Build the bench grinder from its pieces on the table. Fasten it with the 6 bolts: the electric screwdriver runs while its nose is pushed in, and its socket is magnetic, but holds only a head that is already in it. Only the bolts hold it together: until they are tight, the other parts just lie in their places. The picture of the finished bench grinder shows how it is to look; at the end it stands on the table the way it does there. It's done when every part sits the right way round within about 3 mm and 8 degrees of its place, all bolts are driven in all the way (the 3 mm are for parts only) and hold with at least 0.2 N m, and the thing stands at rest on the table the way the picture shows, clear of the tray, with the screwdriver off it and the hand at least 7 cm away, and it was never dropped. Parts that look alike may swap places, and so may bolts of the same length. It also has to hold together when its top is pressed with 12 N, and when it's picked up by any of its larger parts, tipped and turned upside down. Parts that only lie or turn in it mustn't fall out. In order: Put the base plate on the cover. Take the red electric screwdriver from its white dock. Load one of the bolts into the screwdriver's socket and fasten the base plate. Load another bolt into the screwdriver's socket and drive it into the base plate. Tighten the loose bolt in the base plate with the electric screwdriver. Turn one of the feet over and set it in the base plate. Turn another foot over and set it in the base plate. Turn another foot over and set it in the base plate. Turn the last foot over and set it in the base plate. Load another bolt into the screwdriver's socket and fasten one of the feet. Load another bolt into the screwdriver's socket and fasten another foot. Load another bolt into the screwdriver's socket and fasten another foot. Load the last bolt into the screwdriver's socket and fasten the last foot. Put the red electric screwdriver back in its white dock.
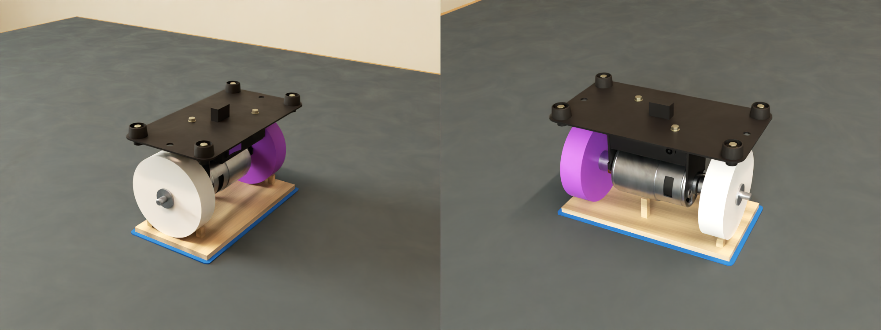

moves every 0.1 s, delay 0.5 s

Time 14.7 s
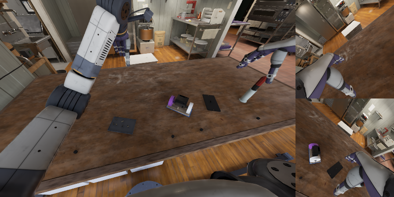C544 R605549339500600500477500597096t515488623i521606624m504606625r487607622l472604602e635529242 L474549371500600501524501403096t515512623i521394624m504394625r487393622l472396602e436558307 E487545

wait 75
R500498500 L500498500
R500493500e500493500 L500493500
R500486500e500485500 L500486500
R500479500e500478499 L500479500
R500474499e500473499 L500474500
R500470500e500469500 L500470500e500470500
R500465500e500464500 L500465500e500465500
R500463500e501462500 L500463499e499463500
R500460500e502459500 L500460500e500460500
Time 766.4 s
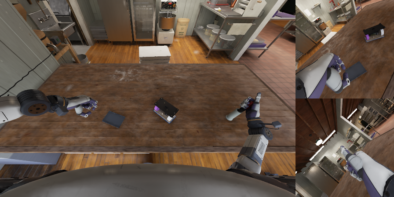C552 R648622349442485580581482556000t568594580i522538571m505532558r488530555l473536567e594625247 L425614318515599493457500410003t518466607i518440608m506457574r490460566l479461559e360533241 E500552

R501501497
R503501499
R504501500
R504501501
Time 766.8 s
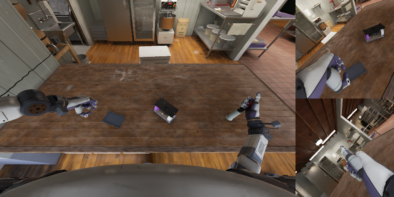C552 R648622349442486580581482556000t568594580i522538571m505532558r488530555l473536567e593626247 L425614318515599493457500410003t518466607i518440608m506457574r490460566l479461559e360533241 E500552

R503500501
R501500501
R499500500
hold
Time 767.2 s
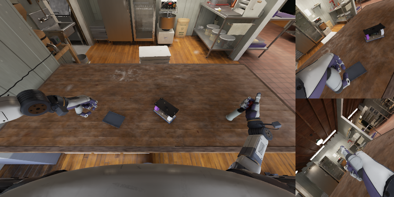C552 R648622349441485580581481556000t568594580i522538571m505532558r488530555l473536567e594625247 L425614318515599493457500410003t518466607i518440608m506457574r490460566l479461559e360533241 E500552

hold
hold
hold
hold
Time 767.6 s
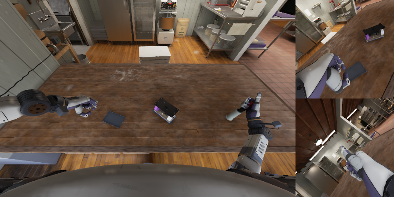C552 R649622349442485580581482555000t568594580i522538571m505532558r488530555l473536567e594625247 L425614318515599493457500410003t518466607i518440608m506457574r490460566l479461559e360533242 E500552

R500501500i500500499m500501500r500501500l500501499
Ri500509512m500506521r501505520l499508510
Ri501526528m500526543r500523541l498519519
Ri502536528m499547548r499543546l496527521
Ri502534520m500544532r498541529l496525515
Ri501519507m500531512r498526512
Ri500509503r499510503l499507502
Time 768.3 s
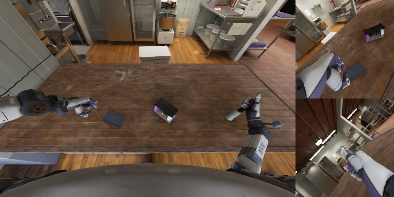C552 R648622349442486580581482556000t568594580i522538571m505532558r488530555l473536567e594625247 L425614318515599493457500410003t518466607i518440608m506457574r490460566l479461559e360533241 E500552

Rr500506502
hold
Rr500503500
hold
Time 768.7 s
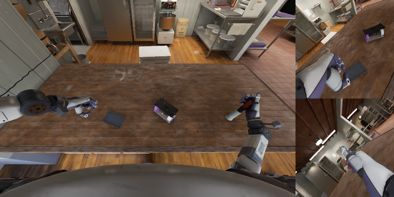C552 R648622349442486580581482556000t565596580i523575603m505576610r488570603l469564590e594625247 L425614318515599493457500410003t518466607i518440608m506457574r490460566l479461559e360533241 E500552

hold
hold
hold
R500499499
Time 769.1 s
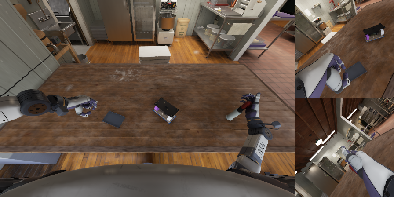C552 R648622349442485580581482556000t565596580i523580605m505584611r487577606l468568591e594625247 L425614318515599493457500410003t518466607i518440608m506457574r490460566l479461559e360533242 E500552

R502499498
R505499495
R509498492
R512497489
R515496486
R518496482
R522494477
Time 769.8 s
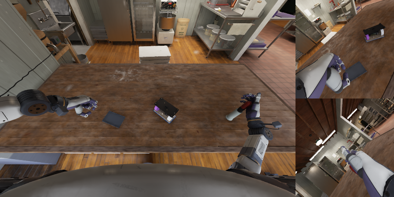C552 R649622349442485580581482556000t565596580i523580605m505584611r487578606l468568591e594625247 L425614318515599493457500410003t518466607i518440608m506457574r490460566l479461559e360533241 E500552

R526493473
R529493468
R527494469
R521494475
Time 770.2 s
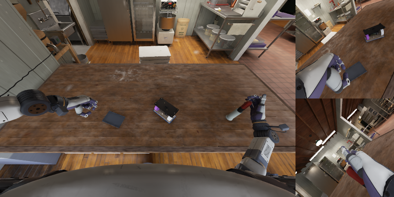C552 R653621344442485580581482556000t565596580i523580605m505584611r487578606l468568591e596624245 L425614318515599493457500410003t518466607i518440608m506457574r490460566l479461559e360533241 E500552

R513496484
R506498493
hold
R500500500
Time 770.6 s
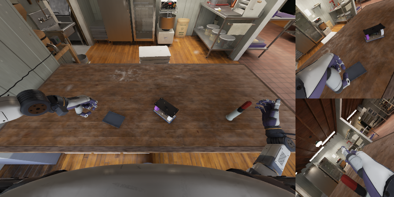C552 R665618332442485580581482556000t565596580i523580605m505584611r487578606l468568591e603621240 L425614318515599493457500410003t518466607i518440608m506457574r490460566l479461559e360533242 E500552

hold
hold
hold
hold
